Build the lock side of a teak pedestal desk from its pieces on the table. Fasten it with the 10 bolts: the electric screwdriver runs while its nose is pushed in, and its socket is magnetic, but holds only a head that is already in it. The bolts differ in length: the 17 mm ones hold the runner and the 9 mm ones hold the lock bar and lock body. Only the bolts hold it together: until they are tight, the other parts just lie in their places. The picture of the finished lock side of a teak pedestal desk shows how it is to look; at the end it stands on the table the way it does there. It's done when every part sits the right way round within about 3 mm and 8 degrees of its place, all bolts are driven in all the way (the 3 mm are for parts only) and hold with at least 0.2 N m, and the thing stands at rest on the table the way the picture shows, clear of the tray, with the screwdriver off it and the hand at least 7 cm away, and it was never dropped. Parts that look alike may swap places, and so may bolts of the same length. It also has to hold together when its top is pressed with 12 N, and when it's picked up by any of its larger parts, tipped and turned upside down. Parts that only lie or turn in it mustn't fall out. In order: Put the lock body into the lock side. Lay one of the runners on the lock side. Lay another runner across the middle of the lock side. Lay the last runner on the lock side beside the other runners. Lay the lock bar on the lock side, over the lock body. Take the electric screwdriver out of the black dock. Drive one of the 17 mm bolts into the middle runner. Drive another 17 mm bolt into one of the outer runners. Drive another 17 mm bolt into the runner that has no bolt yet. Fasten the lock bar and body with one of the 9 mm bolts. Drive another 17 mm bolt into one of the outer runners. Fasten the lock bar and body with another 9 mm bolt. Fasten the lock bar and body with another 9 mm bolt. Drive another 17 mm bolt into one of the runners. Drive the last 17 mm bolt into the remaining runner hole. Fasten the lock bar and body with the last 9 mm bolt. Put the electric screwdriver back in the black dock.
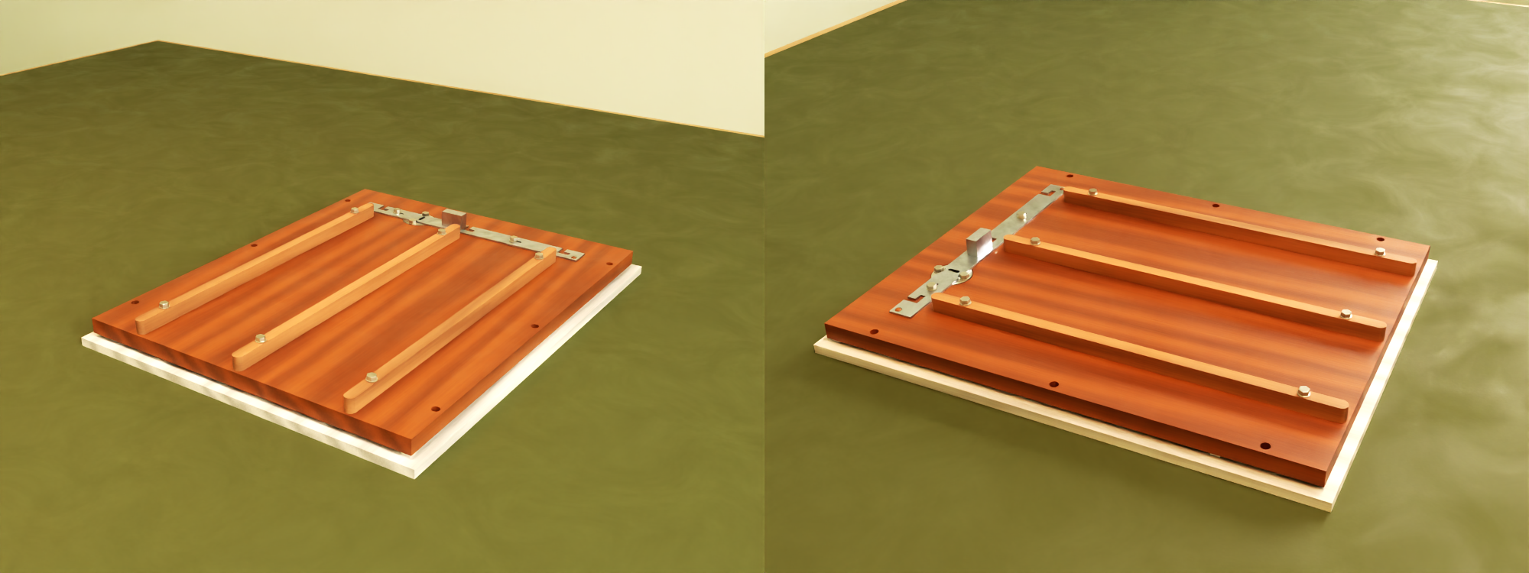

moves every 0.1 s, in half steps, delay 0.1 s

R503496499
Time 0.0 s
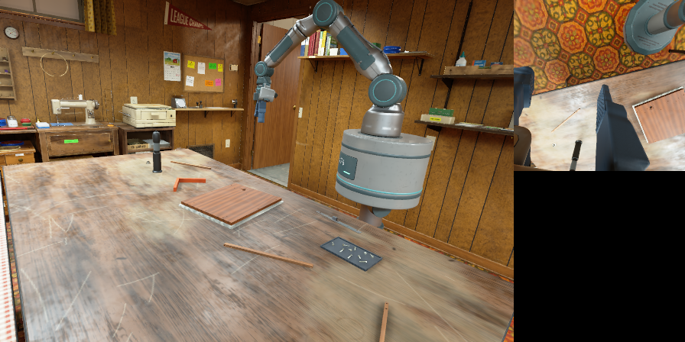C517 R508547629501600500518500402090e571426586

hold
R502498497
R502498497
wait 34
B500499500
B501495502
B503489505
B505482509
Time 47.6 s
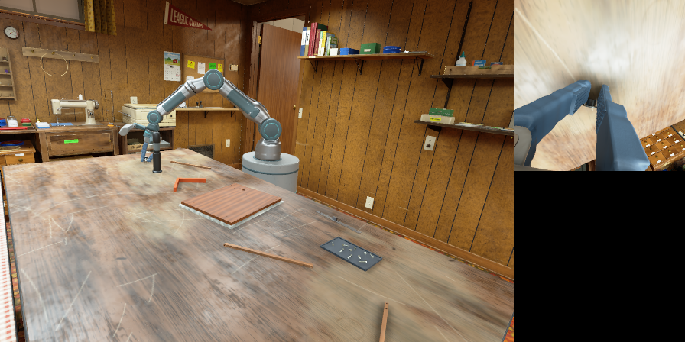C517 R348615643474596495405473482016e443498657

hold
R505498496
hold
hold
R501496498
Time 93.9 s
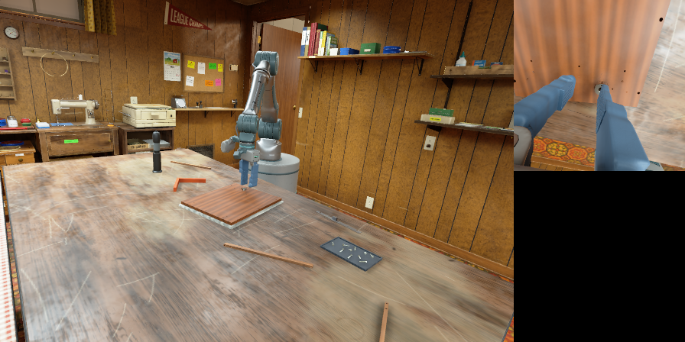C517 R494604543500600500432500574040e510476611

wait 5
R501500503
R501506503
R503508502
R503506502
R502504504
R501504503
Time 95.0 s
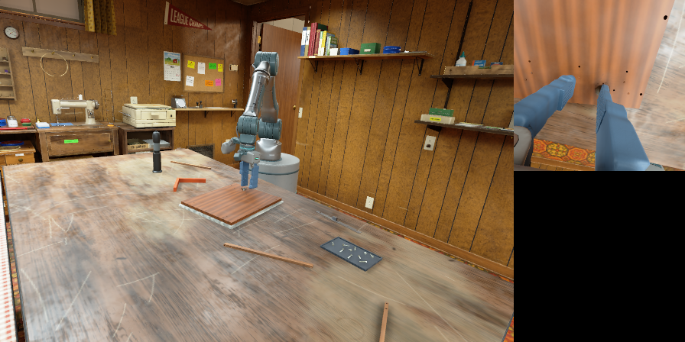C517 R494606543500600500432500574040e510477610

hold
R502502501
R501502503
R501502503
R499500502
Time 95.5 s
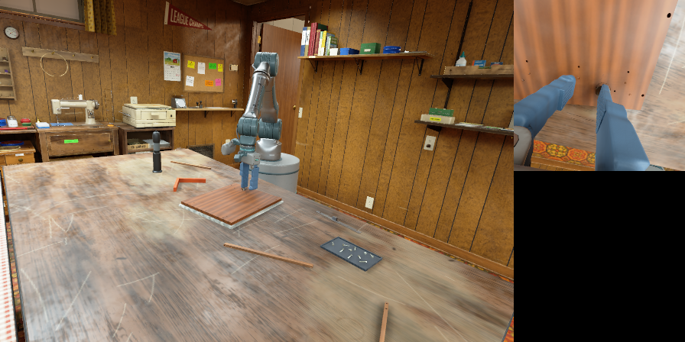C517 R495608543500600500432500574040e510477610

R501502503
hold
R501502503
hold
R501498503
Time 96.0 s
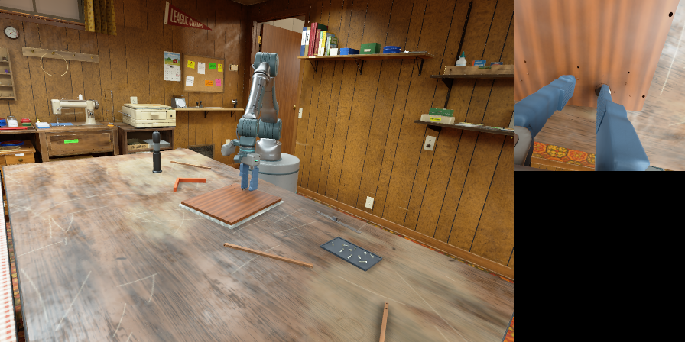C517 R494608543500600500432500574040e510477609

hold
hold
hold
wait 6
R502498501
R502500501
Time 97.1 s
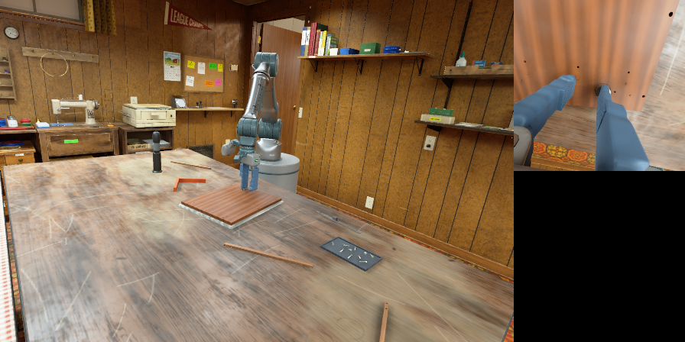C517 R495608543500600500432500574040e510477609

hold
hold
hold
hold
hold
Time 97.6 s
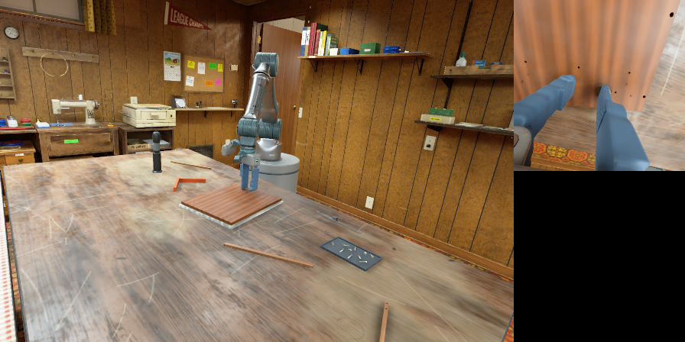C517 R495608543500600500432500574040e510477609

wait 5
R502502501
R502506501
R502508504
R502506504
R502506504
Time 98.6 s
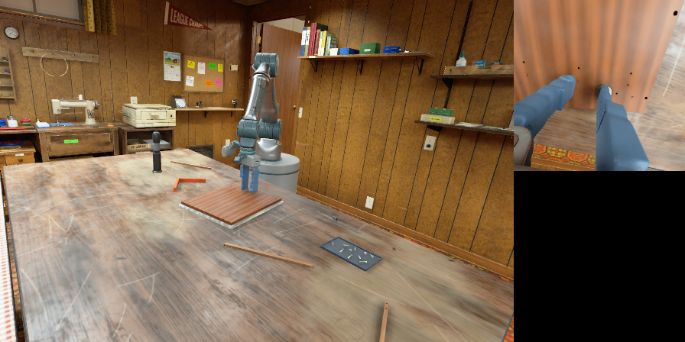C517 R495610543500600500432500574040e510478608

R501508503
R499512504
R498514506
R497514505
R495512504
R496512502
hold
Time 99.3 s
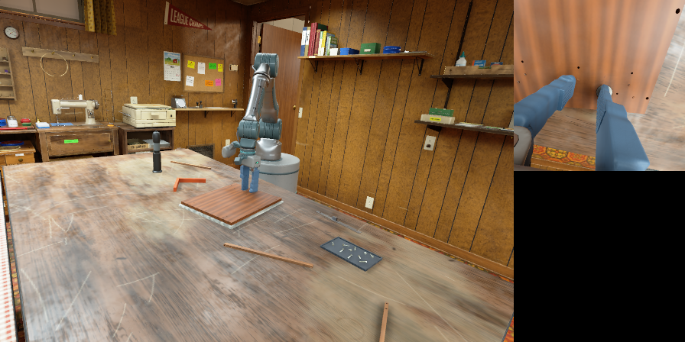C517 R495610543500600500432500574040e510478608

R497512501
hold
R499512502
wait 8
R498506503
R497498505
R492486509
R484476516
R484470520
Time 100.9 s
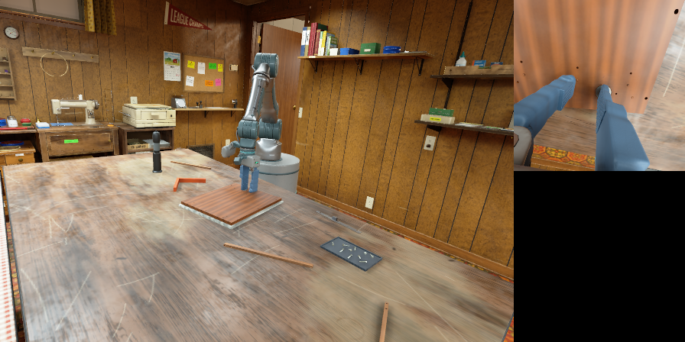C517 R493608544500600500432500573040e509477610

R484476520
R486484517
R488488514
R493492510
hold
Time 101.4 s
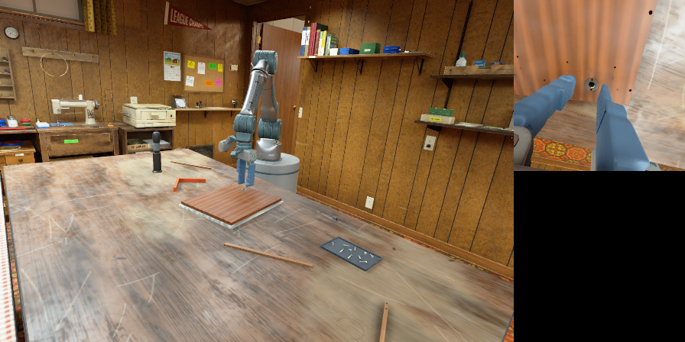C517 R490605547500600500432500574040e509474614

hold
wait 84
R501494503
R501482503
R499466504501504503505
R493458514503514509500
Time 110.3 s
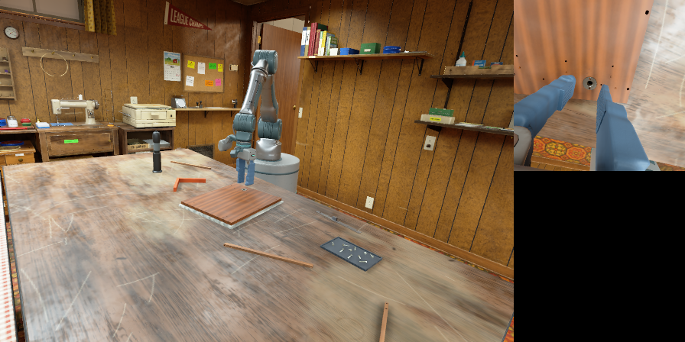C517 R490603548500600500432500574040e509473616

R484458528507524514504
R478466540513532521500
R475474548514538526500
R474484550514540529500
R472488549514538533504
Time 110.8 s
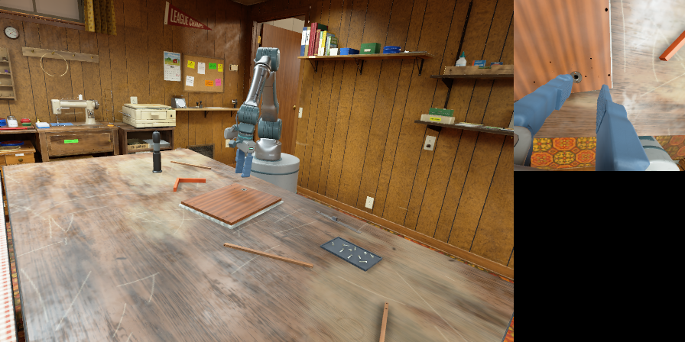C517 R486595556485598511455483588044e513470620

R472492546514536536500
R473494544510534538504
R474494543509532540500
R475492541507530543500
R473492540504526544500
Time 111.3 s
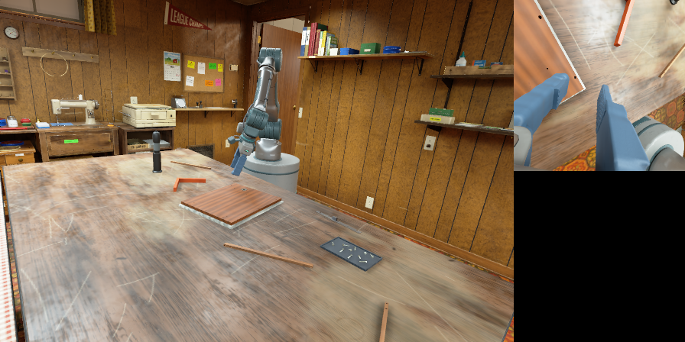C517 R479593567460587529492466594049e516472617

R471492540502524547504
R469492542499520548500
R472494542498518549503
R473496540497514548500
R474500538497510548500
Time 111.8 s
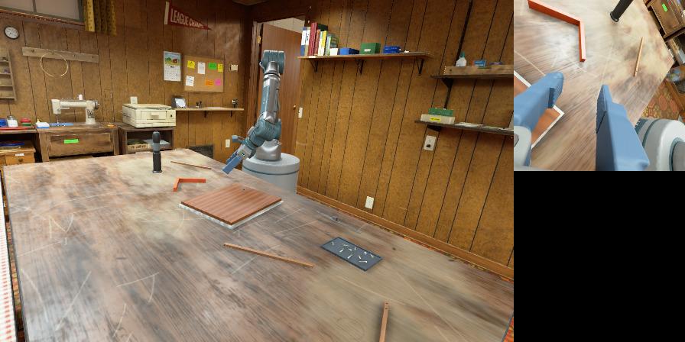C517 R471592577435565539524470592056e519476610

R474504538496506545500
R476508537497502541500
R479512532497498537500
R483518525498496532500
R491522518499496526500
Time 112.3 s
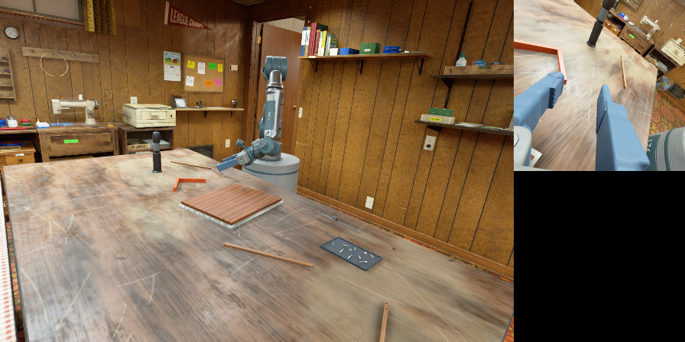C517 R465595585415536538536485592056e521484599

R493524510499496519500
R497522505501496510500
R498520503
R499512502
hold
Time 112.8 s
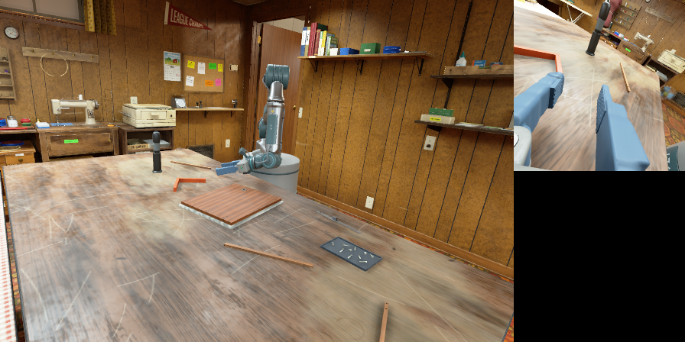C517 R464600586411528536534488593056e522492592

hold
R501498503
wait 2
B499494500
B497483500
B495469499
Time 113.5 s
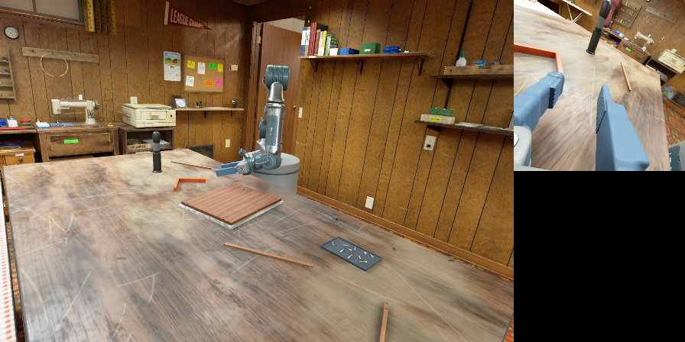C517 R463601588411529537534488593056e521492594

B493457499
B492447499
B491440499
B490435498
B489434498
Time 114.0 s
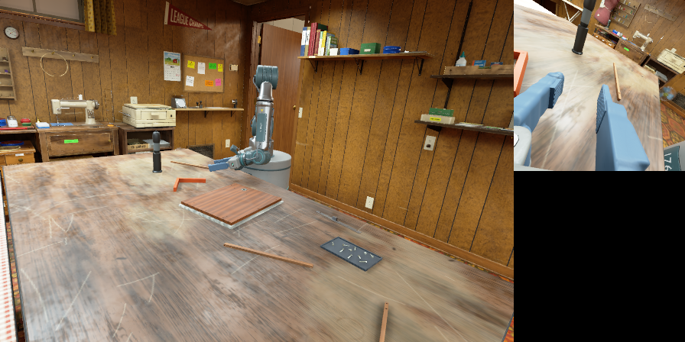C517 R449601609412529537535488593056e505491617

B490436498
B491442499
B492450499
B493460499
B495472499
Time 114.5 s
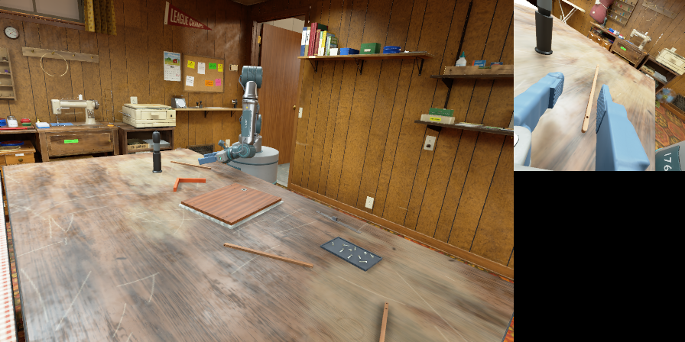C517 R432601636412529537535488593056e490492641

B498486500
hold
R503498499
hold
hold
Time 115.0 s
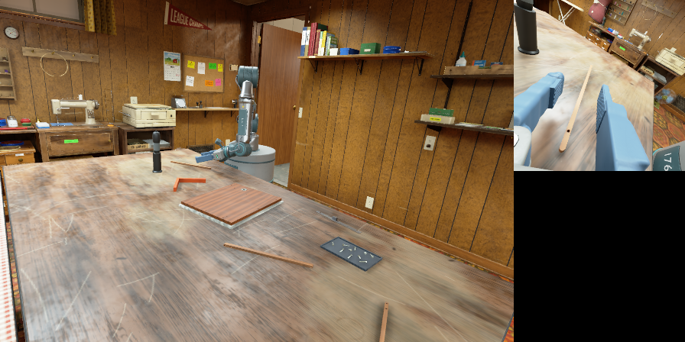C517 R430601639412529537535488593056e489492644

hold
hold
hold
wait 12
R497498501500500500486
R487498498
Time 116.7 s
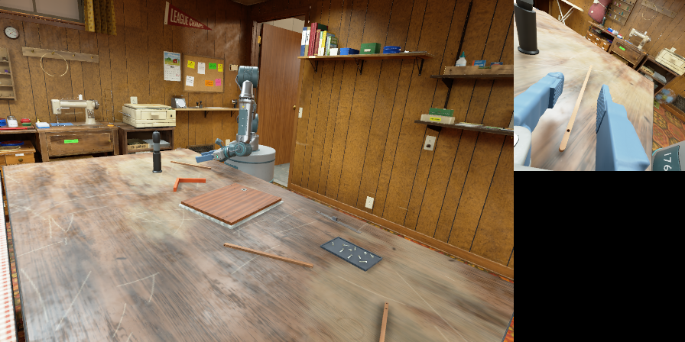C517 R430601639412529537535488593055e488492644

R473500497500500500474
R466510494
R465520491497498501489
R474530495
R486534500
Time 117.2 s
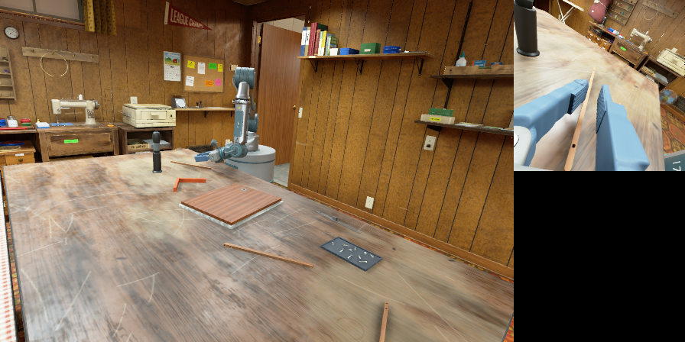C517 R423604637412529537535489593018e483495641

R496530502
R500520500
R502508501
hold
hold
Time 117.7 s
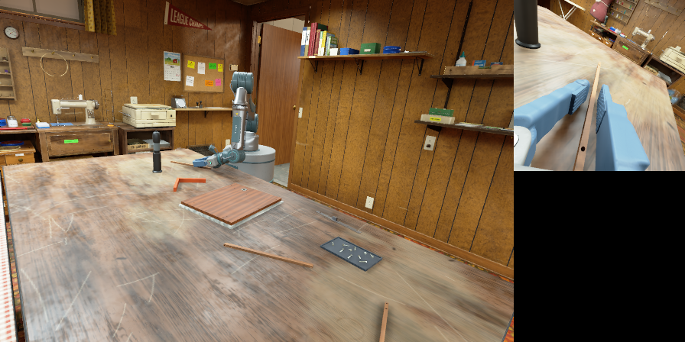C517 R422610637411529536535489593018e482499638

hold
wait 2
R501500503
R501504503
R499504502
R499502502
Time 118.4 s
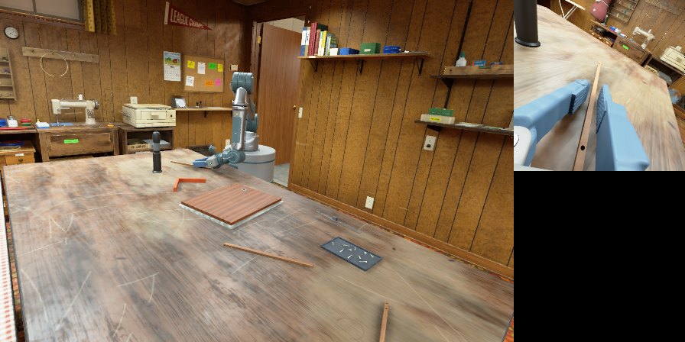C517 R422611637411529536535489593018e482500638

R499500502
R501502503
hold
R501502503
R501498503
hold
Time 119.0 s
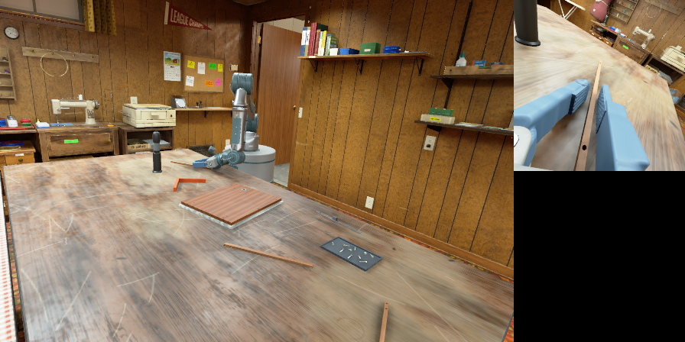C517 R422611637411529536535489593018e482501637

hold
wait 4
R499498502500500500496
R498500499
R498500499500500500495
R499500497
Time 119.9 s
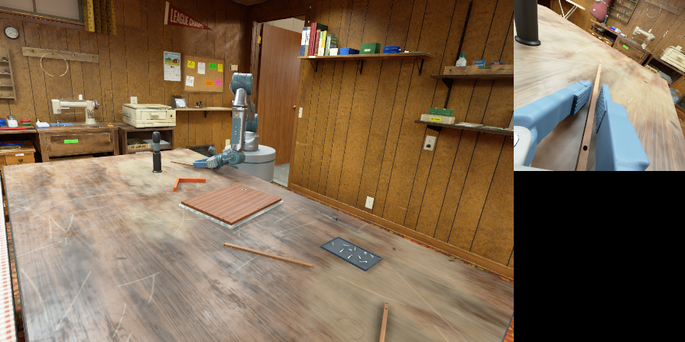C517 R422611637411529536535489593007e482501637

R500500500
R500500500500500500497
hold
hold
hold
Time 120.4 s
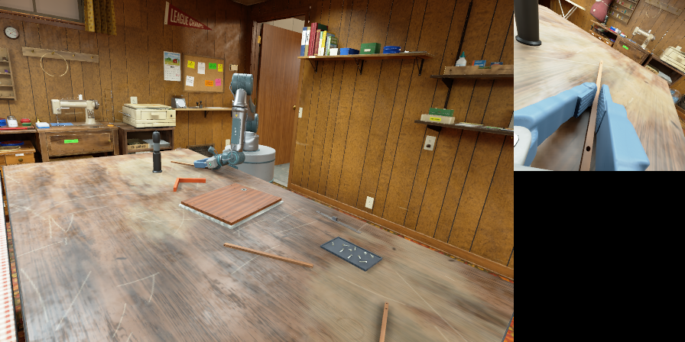C517 R422611636411529536535489593006e482501637

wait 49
R501494503
R501484503
R501478503
R499478502
R499486502
hold
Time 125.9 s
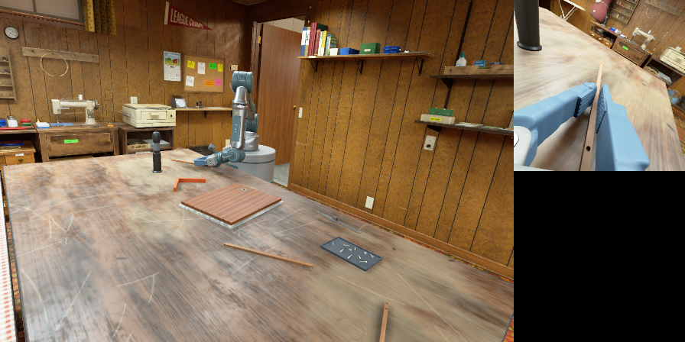C517 R422608636411529536535489593006e482498639

hold
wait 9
R501488503
R501472503
R506458494496494499500
R514450478494488498500
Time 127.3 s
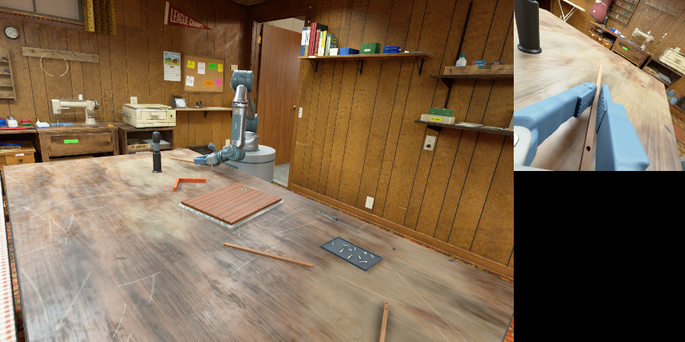C517 R422605636411529536534489593006e483494642

R530454455492480497500
R543464432493474496500
R553476417495468497500
R555486411498464496500
R556492410499464497500
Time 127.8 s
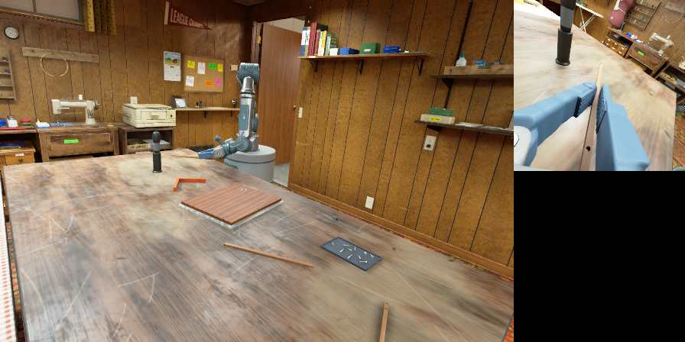C517 R431596621407533515513493599006e493487649

R557494411501464496500
R559496412502464497500
R560496415502464497500
R561496413502464497500
R562498414501464498500
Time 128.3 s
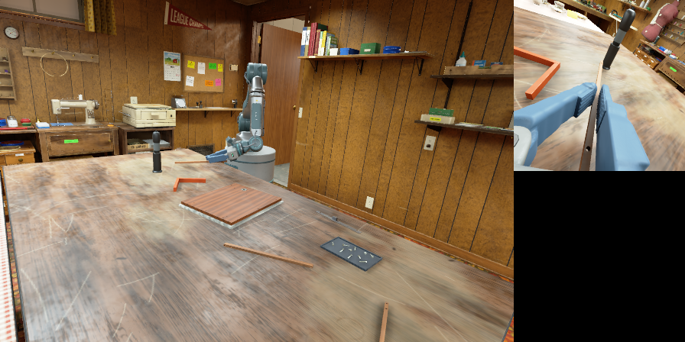C517 R448595595408536483479491597006e501487649

R561500413501466498500
R558502414503466499500
R559498412502466501500
R561498413502468501500
R562496411502468501500
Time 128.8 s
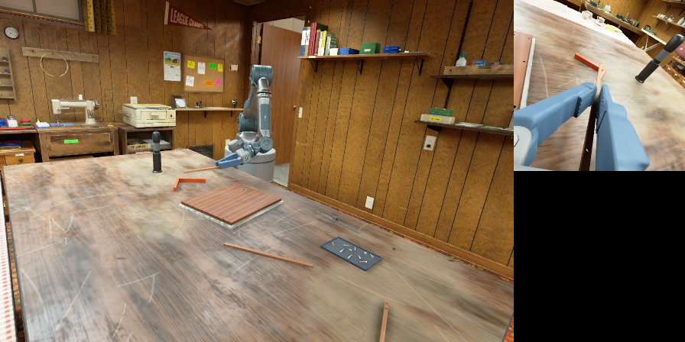C517 R461595575416537461454489588006e507490647

R561494413499470502500
R560494415499470502500
R563496412498472503500
R562496414498474503500
R557496418498476503500
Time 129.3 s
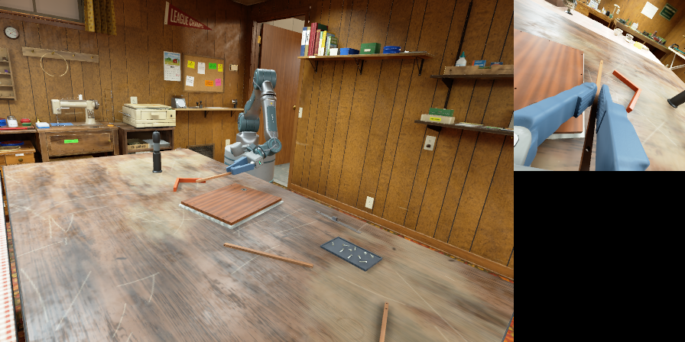C517 R477595552427535442434488574006e511496643

R550496425496478502500
R548496431495482504500
R544496441495486504500
R537494448494488501500
R527496460496490499500
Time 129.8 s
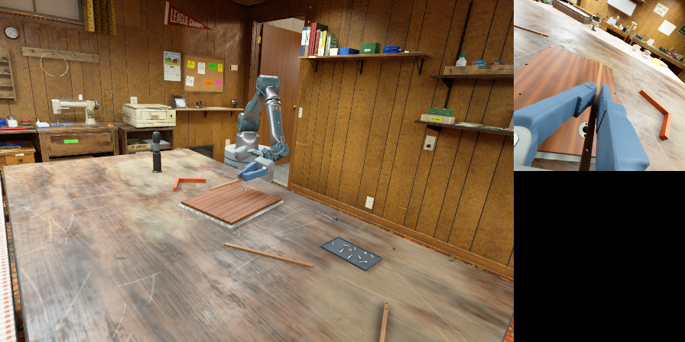C517 R491595532436531430424487563006e514503639

R520496470496492499500
R517498478497494501500
R514498483497494501500
R511498488
hold
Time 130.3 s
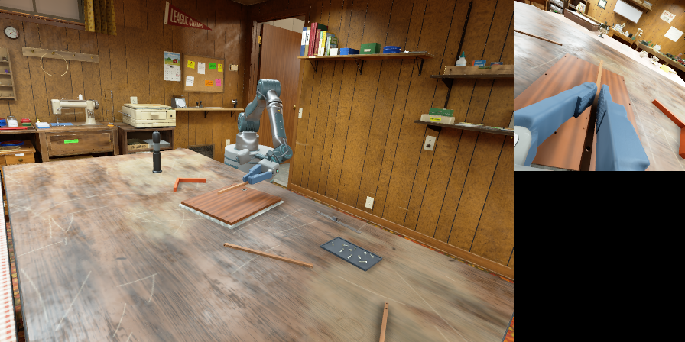C517 R495595526440529426421488560006e515506637

hold
hold
hold
hold
B501503500
B506512500
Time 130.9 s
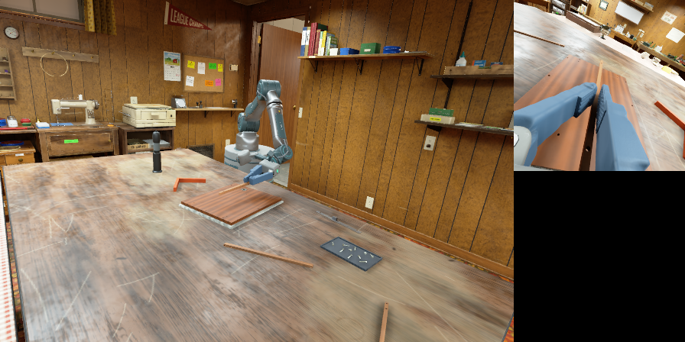C517 R495595525440529425420489559006e516507636

B513526500
B519539500
B522545500
B521542500
B516532501
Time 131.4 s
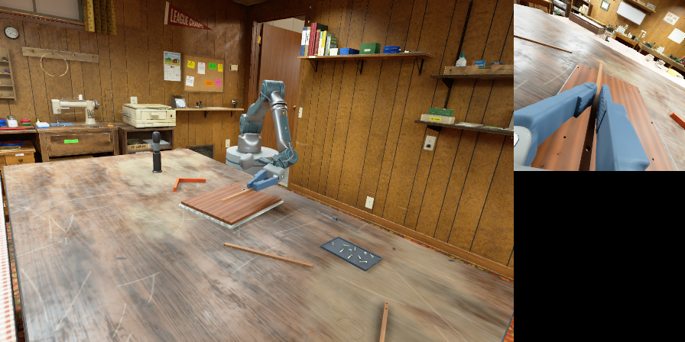C517 R500596505440530426420488559006e521507617

B508517501
hold
hold
hold
hold
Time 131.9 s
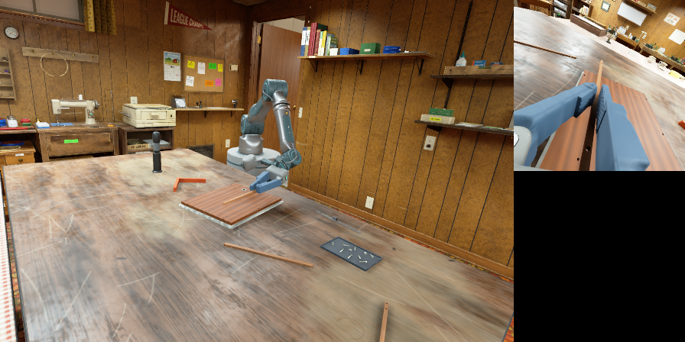C517 R502595502440529425420489559006e522506613

hold
hold
hold
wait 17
R498504503
R496512507
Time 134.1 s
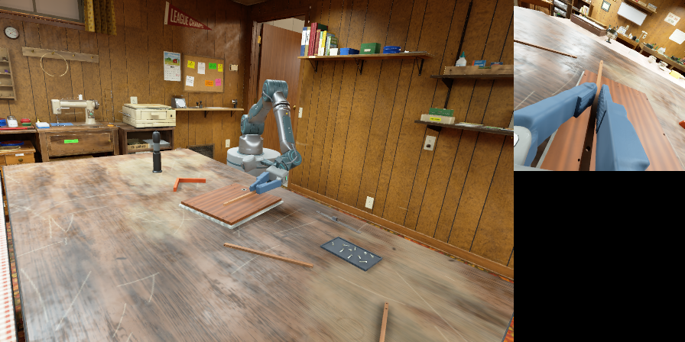C517 R502595501440529425420489559006e522507612

R494524506
R497528505
R498530503
R499524502
R499518502
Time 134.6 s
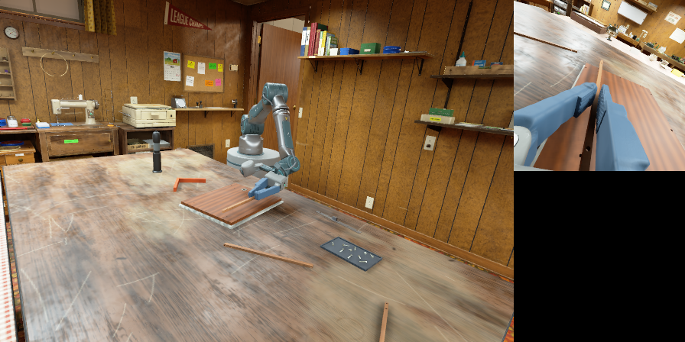C517 R501603502440529425420489559006e522511610

R501510503
R502504504
hold
R501498503
hold
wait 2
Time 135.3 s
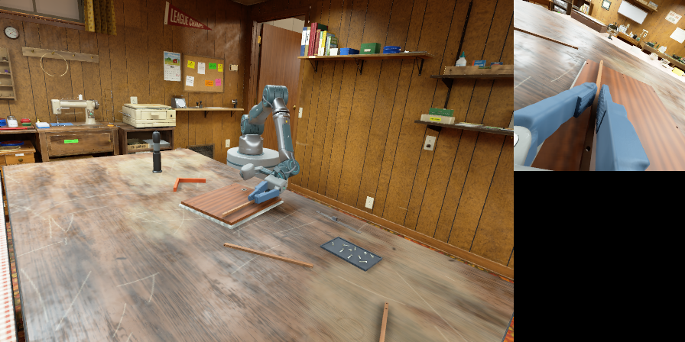C517 R501605502440529425420489559006e523513609

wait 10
R500498500
R500500500
R500502500
R501502503
R501502503
hold
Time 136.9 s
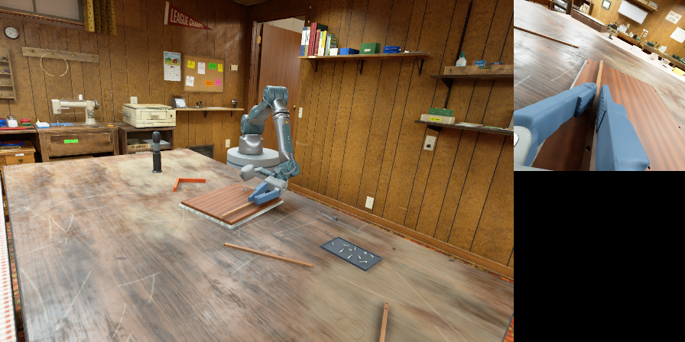C517 R501606502440529425420489559006e523514609

R499500502
R499500502
R501496503
hold
hold
R499496502
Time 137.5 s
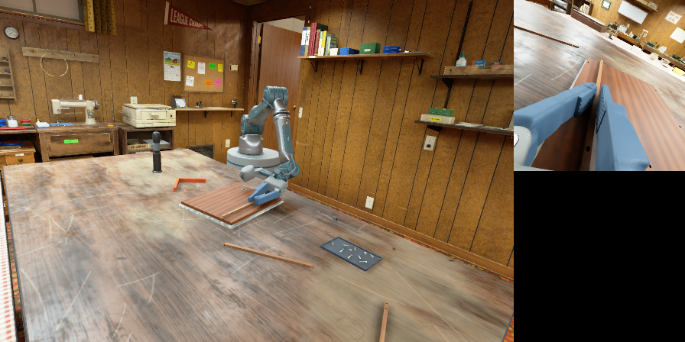C517 R501606502440529425420489559006e523514609

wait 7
R502498504
hold
hold
R499496504
hold
R498496503
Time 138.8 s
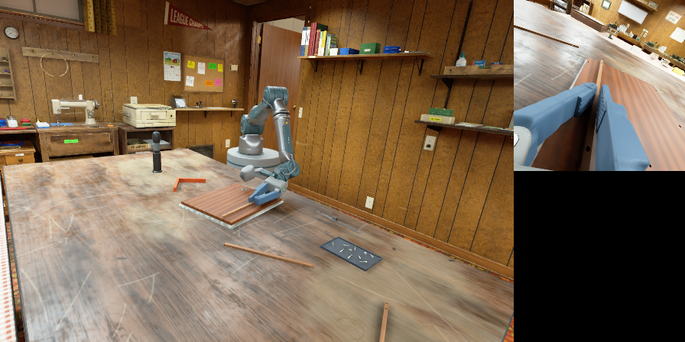C517 R501607502440529425420489559006e523514609

hold
R497498501
R498498499
hold
hold
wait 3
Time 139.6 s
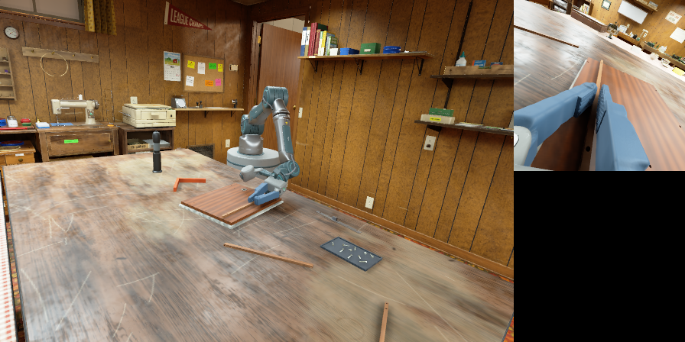C517 R501607502440529425420489559006e523514608

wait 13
R499496502500500500504
hold
hold
hold
R499494504500500500504
hold
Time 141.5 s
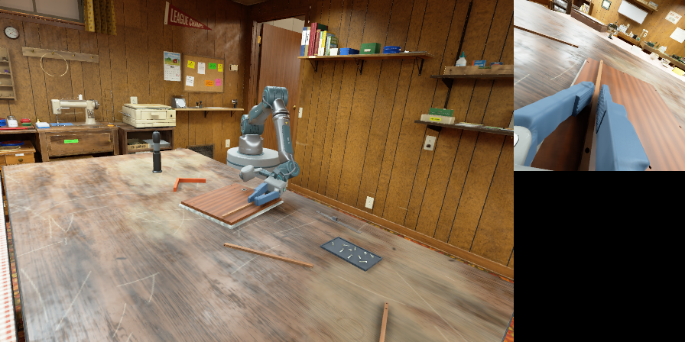C517 R501606502440529425420489559013e523514609

R498494503
R498494503
R499490504500500500504
R501486503
R503478507500500500508
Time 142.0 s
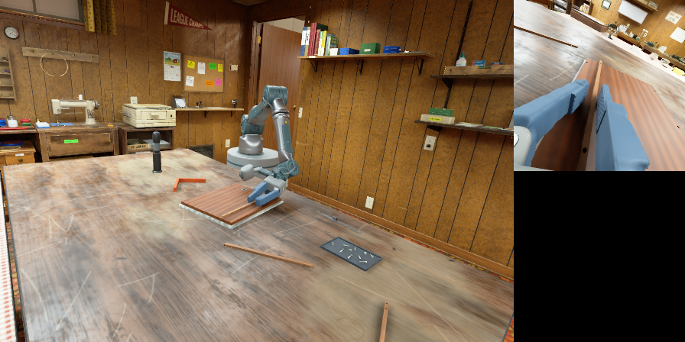C517 R500605502440530425420488559018e522513609

R505472511
R511470519498500499511
R518474531
R522480539500500500506
R524486540
